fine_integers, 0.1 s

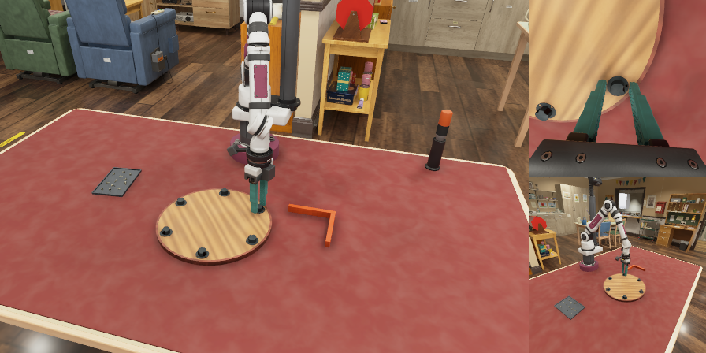R 327 109 30, 2 -1 -100, -95 31 -2, 33. Camera 1225 368 724, -81 -22 -54, -27 96 1
32721,10921,2996,-18356,25370,-239,3266

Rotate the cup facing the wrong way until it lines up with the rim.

33396,11126,4870,-18358,25377,-233,3266
